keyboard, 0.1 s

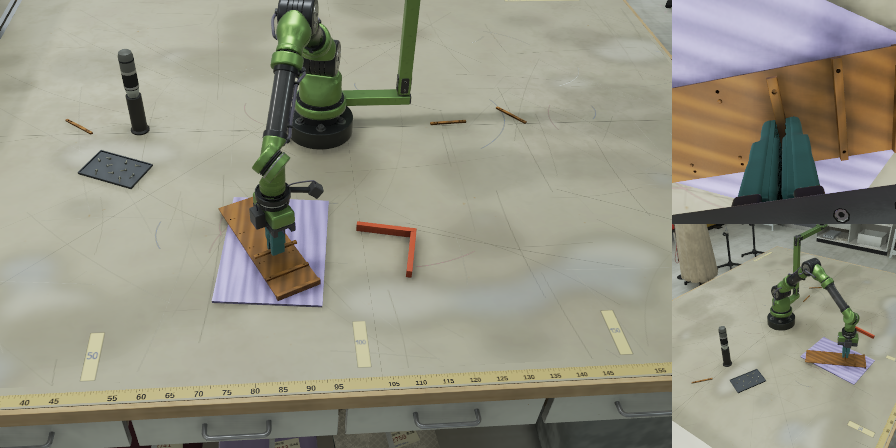R -100 1032 1032, 1 100 0, 49 0 -87, 7. Camera 1079, 2 68 73, 100 -2 0

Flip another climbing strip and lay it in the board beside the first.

> f2 x6
